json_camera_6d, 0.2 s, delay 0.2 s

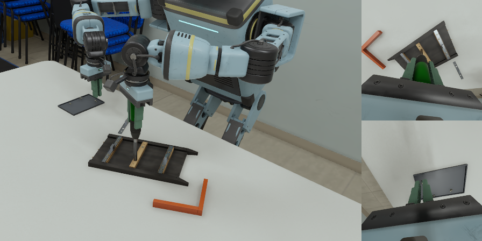R -322 -104 1445, -7 86 50, -62 36 -70, 7. L -130 1 1062, -9 86 50, -53 -47 71, 31. Base. Camera 1461, 8 -86 -50
{"right": {"position": [-0.322, -0.104, 1.445], "rotation": [0.785, 0.359, -0.505, -0.616, 0.360, -0.701], "gripper": 0.007}, "left": {"position": [-0.130, 0.001, 1.062], "rotation": [-0.846, 0.201, -0.494, -0.525, -0.469, 0.710], "gripper": 0.031}, "base": [0.000, 0.000, 0.000]}

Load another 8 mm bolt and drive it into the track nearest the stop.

{"right": {"position": [-0.322, -0.104, 1.444], "rotation": [0.785, 0.359, -0.505, -0.616, 0.360, -0.701], "gripper": 0.009}, "left": {"position": [-0.129, 0.002, 1.062], "rotation": [-0.847, 0.204, -0.491, -0.526, -0.461, 0.715], "gripper": 0.000}, "base": [0.000, 0.000, 0.000]}
